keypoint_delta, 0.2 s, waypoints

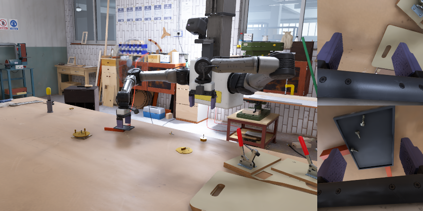R -215 508 1709, 0 100 -1, -36 0 -93, 93. L 199 266 1209, 4 100 7, 89 -1 -45, 86. Base. Camera 557, 0 22 98, 100 -1 0

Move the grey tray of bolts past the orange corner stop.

R502512498498500502500500501 L500501500499500500499499501 B500500500
